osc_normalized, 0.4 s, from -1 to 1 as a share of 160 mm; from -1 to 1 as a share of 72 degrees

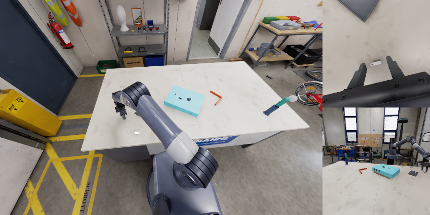R 520 413 31, -5 12 -99, -94 -35 1, 51. Base. Head -6 54. Camera 14 148 801, 58 -6 -81, -10 -99 0

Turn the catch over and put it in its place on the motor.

[-0.002, 0.006, -0.048, 0.000, 0.000, 0.000, 0.08, 0.000, 0.000, 0.000, 0.000, 0.000]
